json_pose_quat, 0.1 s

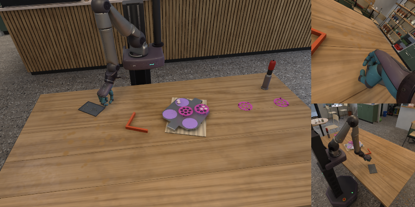R 383 -211 45, 14 2 -99, 78 -62 10, 4, tips 17 33 106, 18 61 108, 6 43 74, -9 41 66, -21 39 59. Base. Camera 1452 13 877, -78 5 -62, 10 99 -4
{"arm": {"position": [0.383, -0.211, 0.045], "rotation": [0.021, 0.898, 0.434, 0.069], "gripper": 0.004, "thumb": [0.017, 0.033, 0.106], "index": [0.018, 0.061, 0.108], "middle": [0.006, 0.043, 0.074], "ring": [-0.009, 0.041, 0.066], "little": [-0.021, 0.039, 0.059]}, "base": [0.000, 0.000, 0.000]}

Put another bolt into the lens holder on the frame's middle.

{"arm": {"position": [0.366, -0.277, 0.042], "rotation": [-0.033, 0.911, 0.391, 0.125], "gripper": 0.005, "thumb": [0.018, 0.032, 0.106]}}
